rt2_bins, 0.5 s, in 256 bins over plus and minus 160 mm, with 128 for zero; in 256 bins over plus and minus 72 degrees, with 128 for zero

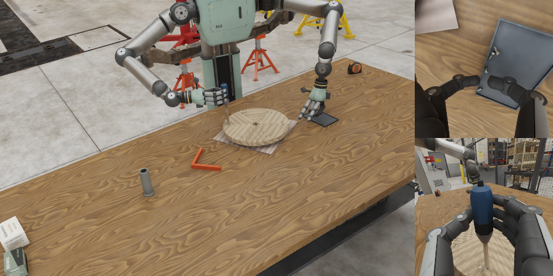R 500 -162 975, 26 97 1, 97 -26 1, 25, tips 0 -23 145, 23 20 147, 0 19 146, -23 19 146. L 586 255 788, 13 -20 -97, -48 84 -24, 10, tips 0 14 129, 23 -103 129, 0 -13 131, -23 -103 129. Base. Camera 2112 -591 1801, -83 17 -53, 27 96 -11

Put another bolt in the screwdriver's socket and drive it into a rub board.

0 129 128 125 128 128 128 235 128 128 128 128 128 128 128 128 128 128 128 128 128 128 128 128 128 128 235 128 128 128 128 128 128 128 128 128 128 128 128 128 128 128
